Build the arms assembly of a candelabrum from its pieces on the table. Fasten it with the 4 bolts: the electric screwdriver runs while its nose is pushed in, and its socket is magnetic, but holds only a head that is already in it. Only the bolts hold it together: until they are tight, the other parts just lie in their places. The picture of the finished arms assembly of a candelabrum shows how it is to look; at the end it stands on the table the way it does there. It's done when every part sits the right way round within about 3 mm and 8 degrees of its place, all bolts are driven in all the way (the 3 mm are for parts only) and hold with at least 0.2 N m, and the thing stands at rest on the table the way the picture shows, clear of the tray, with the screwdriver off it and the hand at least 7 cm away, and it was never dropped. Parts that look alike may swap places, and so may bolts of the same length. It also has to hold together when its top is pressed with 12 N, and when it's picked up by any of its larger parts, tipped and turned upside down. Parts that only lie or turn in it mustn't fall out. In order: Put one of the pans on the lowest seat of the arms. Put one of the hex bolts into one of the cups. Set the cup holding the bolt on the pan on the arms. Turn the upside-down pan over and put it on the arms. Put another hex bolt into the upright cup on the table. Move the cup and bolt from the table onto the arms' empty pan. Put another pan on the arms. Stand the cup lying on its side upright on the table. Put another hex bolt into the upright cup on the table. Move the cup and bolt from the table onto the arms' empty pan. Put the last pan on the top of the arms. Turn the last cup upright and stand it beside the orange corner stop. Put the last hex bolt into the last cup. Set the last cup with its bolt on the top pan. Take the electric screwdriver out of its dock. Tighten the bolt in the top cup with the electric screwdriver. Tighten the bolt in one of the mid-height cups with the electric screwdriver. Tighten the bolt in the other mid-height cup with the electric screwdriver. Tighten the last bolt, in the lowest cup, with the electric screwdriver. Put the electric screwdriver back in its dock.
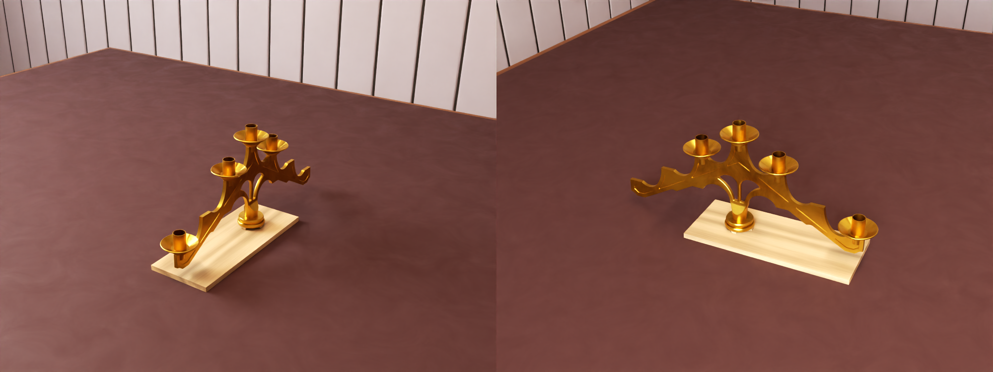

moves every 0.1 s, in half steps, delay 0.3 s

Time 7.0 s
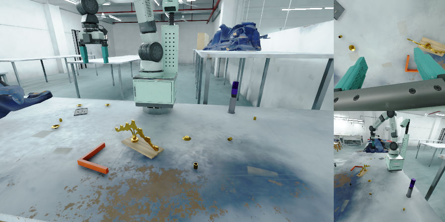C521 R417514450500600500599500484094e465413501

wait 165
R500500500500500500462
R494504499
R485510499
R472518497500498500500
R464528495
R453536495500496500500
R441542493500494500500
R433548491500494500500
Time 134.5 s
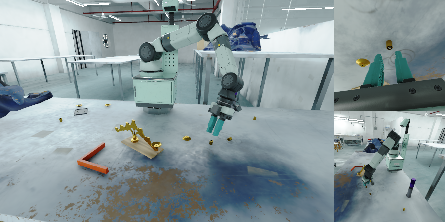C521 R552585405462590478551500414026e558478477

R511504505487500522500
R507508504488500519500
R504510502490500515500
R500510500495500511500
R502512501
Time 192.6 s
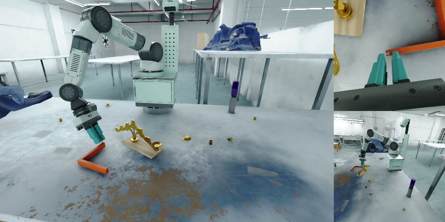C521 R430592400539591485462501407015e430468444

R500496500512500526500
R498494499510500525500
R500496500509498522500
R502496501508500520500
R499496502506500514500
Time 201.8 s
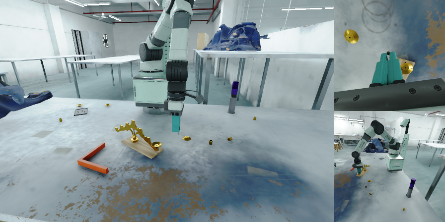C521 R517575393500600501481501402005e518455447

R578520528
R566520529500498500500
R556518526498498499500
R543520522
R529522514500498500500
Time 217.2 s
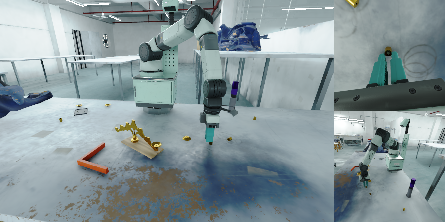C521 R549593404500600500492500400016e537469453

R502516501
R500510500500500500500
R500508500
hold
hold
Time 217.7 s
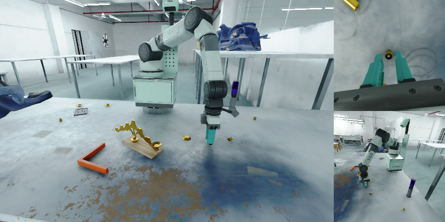C521 R550595404500600501493501400026e537471452

R501500498500500500497
hold
hold
R500500500500500500497
hold
R500500500500500500497
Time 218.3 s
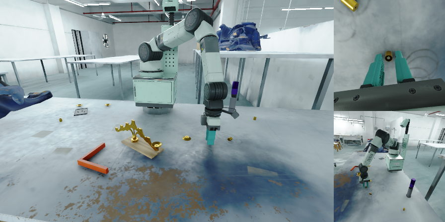C521 R550596404500600501493501400023e537472451

hold
R500500500500500500497
hold
R500500500500500500497
hold
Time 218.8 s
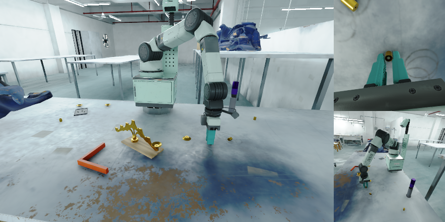C521 R550596404500600501493501400014e537472451

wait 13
R500498500
R500492500
R498486499
R500480500
R500478500
R500482500
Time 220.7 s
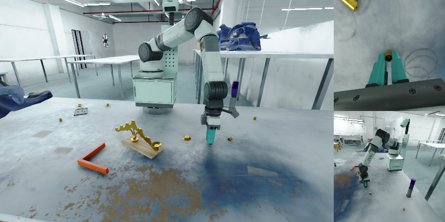C521 R550594403500600500492500400014e537471452

R500486500
R501490503
R501492503
hold
hold
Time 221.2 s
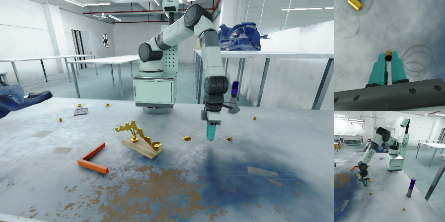C521 R550590404500600500493500400014e537467453

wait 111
R494496499500502500500
R484492496
R472486493500504500500
R464480491500508500500
R454474486500512500500
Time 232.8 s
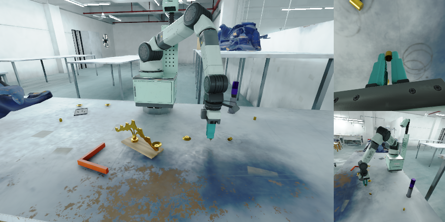C521 R548588403500600500492500400014e536466453

R445470481500516500500
R433468482500520500500
R425466480500524500500
R414468479502528501500
R408470478502530501500
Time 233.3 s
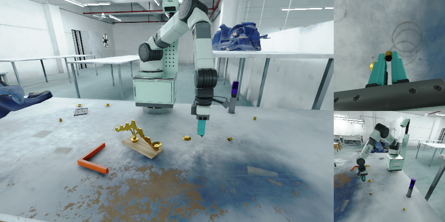C521 R534581399500600500479500402014e529459451

R411478478500530500500
R408480474500530500500
R418486477500526500500
R424488478499524502500
R433496482499518502500
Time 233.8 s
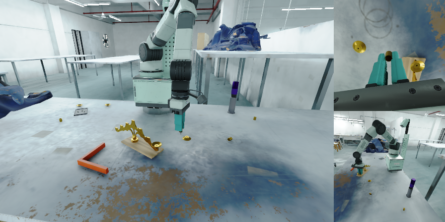C521 R510574393501600501453501412014e517454447

R438504485500514500500
R452512489500510500500
R466518492500506500500
R482518496
R492516498500502500500
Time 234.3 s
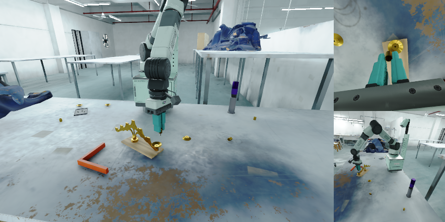C521 R492573388500600500439500421014e508455442

R500514500
R500510500
R500506500
hold
hold
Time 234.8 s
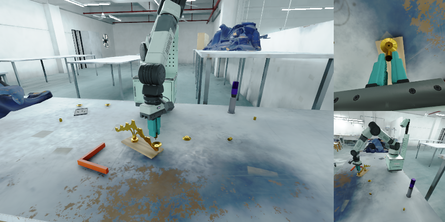C521 R490578388500600501438501422014e507458439

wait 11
R500504500500498500500
R503510499500494500500
R504514497500492500500
R502514496500492500500
R502512496500494500500
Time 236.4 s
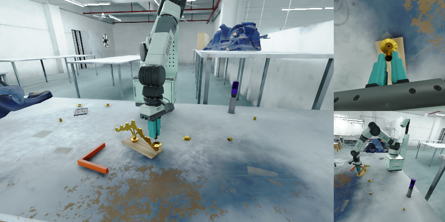C521 R490579388500600500439501421014e507459439

R501510498500496500500
R500508500
R500506500
hold
hold
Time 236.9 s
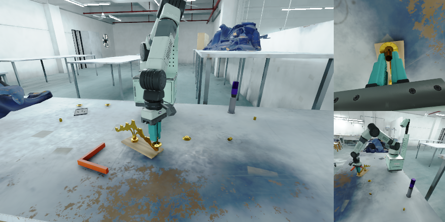C521 R490582387500600501443501418014e506461437

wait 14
R500502500500498500500
R500502500500492500500
R501500498500486500500
R501502498500490500500
R500508500
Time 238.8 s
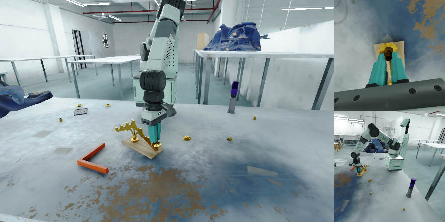C521 R490583387500600501445501416014e506461437

R500512500
R500512500
R500510500
R500506500
R500504500
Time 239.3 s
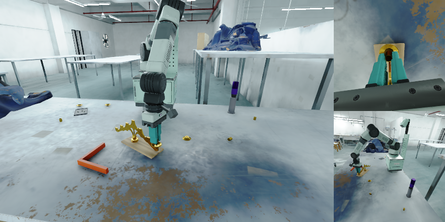C521 R491585387500600501449501414014e506463436

hold
R500502500
hold
R500502500
R500502500
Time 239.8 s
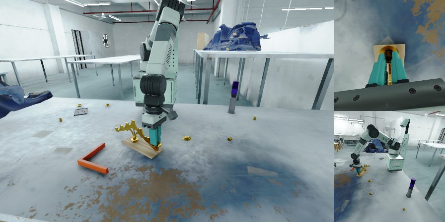C521 R491586387500600501449501414014e505464436

R500502500
R500502500
hold
R500500500
hold
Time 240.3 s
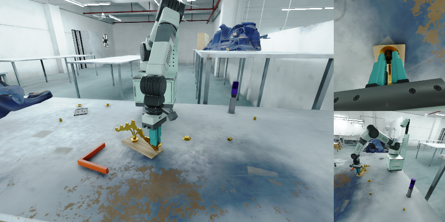C521 R491586387500600501449501414014e505464436

hold
hold
hold
hold
hold
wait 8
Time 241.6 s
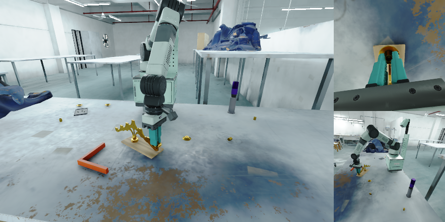C521 R491586387500600501449501414014e505464436

hold
R500500500500500500510
hold
hold
hold
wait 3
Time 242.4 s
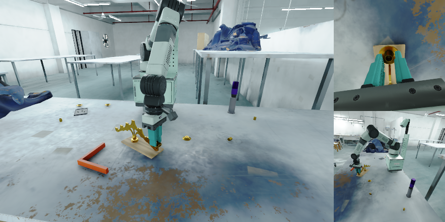C521 R491586387500600501449501414024e505464436

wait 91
R500494500
R500484500
R499472502498498499523
R501464503497494496500
R508464506497490492500
R520472514495484488500
R529482522493480483500
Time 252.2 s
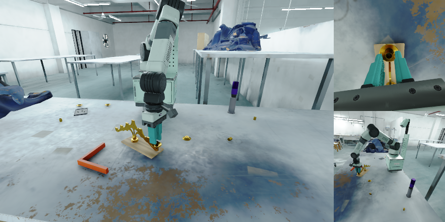C521 R491582387501600500450500413032e504459438

R532492525492478480500
R533496528493474479500
R533498528494472477500
R531498527494472477500
R529498523496472478500
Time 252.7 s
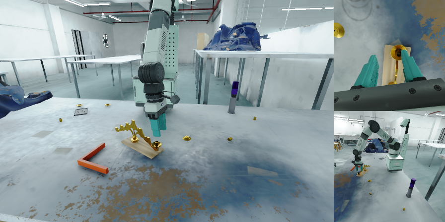C521 R497576392516599495466501406047e493450440

R526500520496472476500
R525502522497474474500
R524502523499472475500
R526504524501472476500
R524506523502472474500
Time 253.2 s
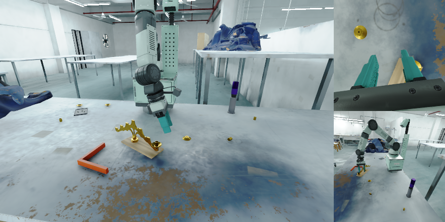C521 R505576399538593498492500400047e475451439

R525508522504472475500
R525508522505474476500
R527510522505474476500
R525512522506474479500
R525514522508474479500
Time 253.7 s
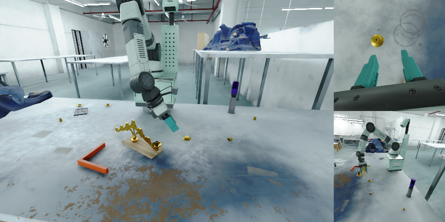C521 R513577405557581512519501402047e465459434

R523514521507478481500
R523514521506480483500
R519516516506484487500
R514518512504488491500
R509520509504492493500
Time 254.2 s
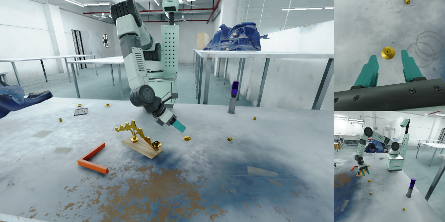C521 R519581411567567531541500409047e463471429

R503516504
R501514498
R501510498
R501508498500498500500
hold
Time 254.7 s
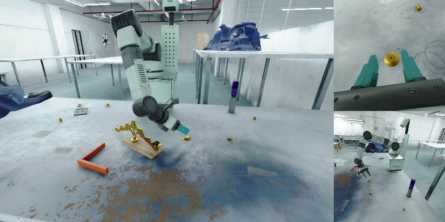C521 R522585413569562539549500413047e463479427

R500500500
hold
hold
hold
hold
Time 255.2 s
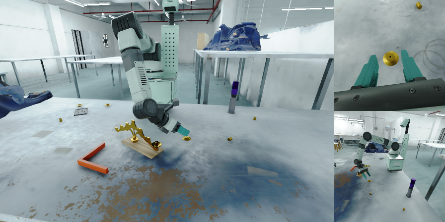C521 R522587413568562539550500413047e464480426

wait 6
R502502501
R504508504
R512514508
R519522512
R521526513500502500500
R521526513
R516522508
R509516504
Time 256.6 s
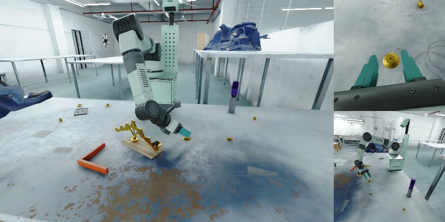C521 R525591415568561539550500413047e465483425

R504510502
R502506501
R500504500
hold
hold
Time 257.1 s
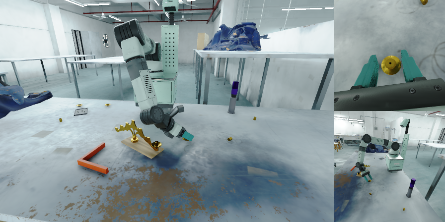C521 R528595417569561539549500413047e466487424

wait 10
R500502500500500500497
hold
hold
hold
R500502500499500502497
hold
R500502500500500500497
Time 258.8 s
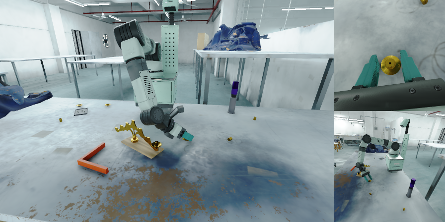C521 R528595417569561539549500413044e466487424

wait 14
R500502500500500500496
R500502500500500500509
R500498500
R499492502499500502500
R501488503497500505500
R502490501496500509500
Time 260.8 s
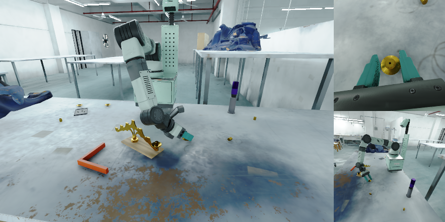C521 R528595417569561539549500413040e466487424

R502494501493500514500
R501496498490500520500
R502498501488500523500
R502498501486500524500
R502496501484500528500
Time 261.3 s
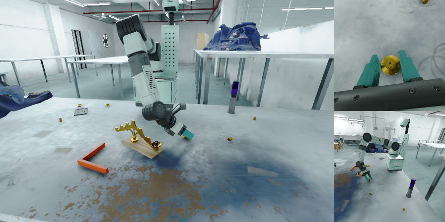C521 R528593417563569536549500413041e471479426

R502496501483500529500
R502496501482500531500
R500498500482500531500
R502498501484498532500
R501498503484500532500
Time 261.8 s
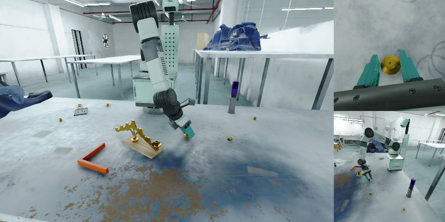C521 R529593417543587524549500413041e486466430

R502500501482500531500
R500502500482500531500
R500502500481500533500
R501502503482500531500
R501502503482500531500
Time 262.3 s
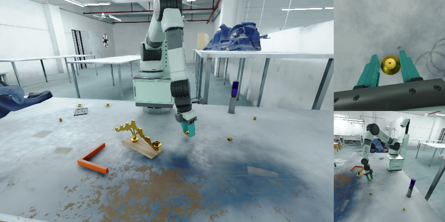C521 R529593418516598509549500413041e511458441

R497502501482500531500
R498502499482500531500
R498504499484500532500
R498504499482500531500
R498504499482500531500
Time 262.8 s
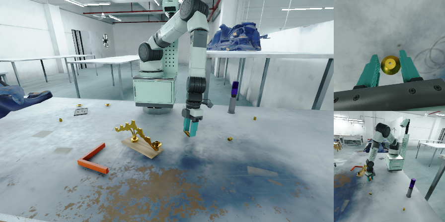C521 R528593418487599493549500413041e540463460

R498504499484500528500
R498504499486500524500
R498504499489500521500
R500506500491500518500
R500504500491498513500
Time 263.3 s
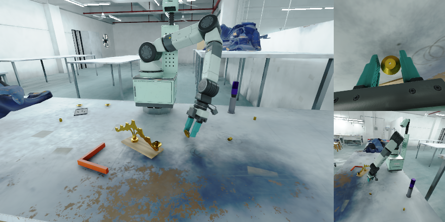C521 R528594417460589478548500413041e561479483

R498502499493498510500
R498502499496500509500
R500504500496500507500
R500502500497500505500
hold
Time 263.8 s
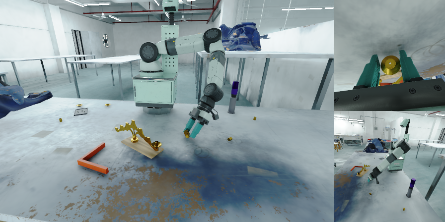C521 R528595417449581471549499413041e566490492

hold
hold
hold
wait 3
R500500500500500500514
R502500501500500500509
